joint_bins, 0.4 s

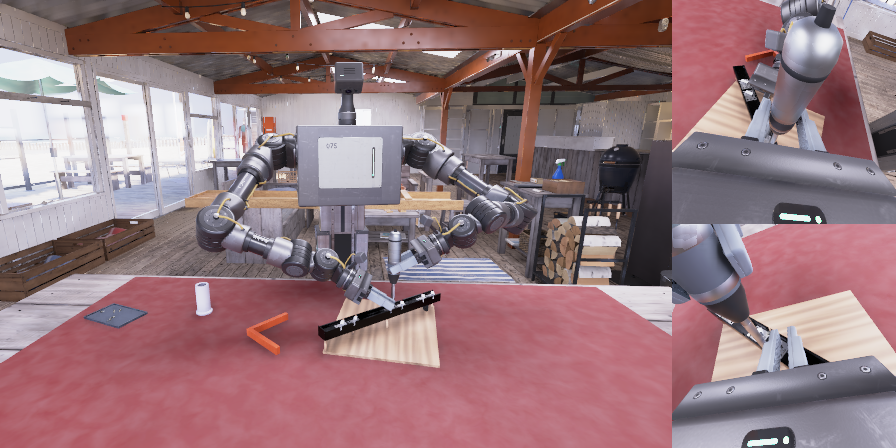R joints 59 27 -104 107 0 -21 -119, 456 60 74, 30 83 -47, 94 -34 -1, 11. L joints 46 43 -55 114 -54 11 -129, 428 76 170, -8 -88 -47, -100 9 0, 35. Torso joints 741. Base. Camera 1359 -188 527, -96 11 -24, 11 99 0

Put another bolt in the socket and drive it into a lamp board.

128 128 128 128 128 128 128 26 128 128 128 128 128 128 128 1 128 128 128 128
